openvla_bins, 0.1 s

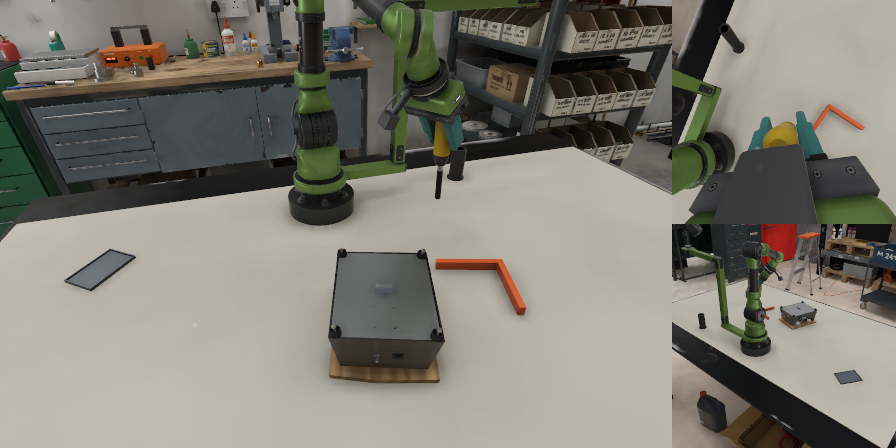R 202 -159 679, 44 48 76, 66 39 -64, 35. Camera 505, -4 -83 -56

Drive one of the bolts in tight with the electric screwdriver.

117 134 118 127 139 137 0
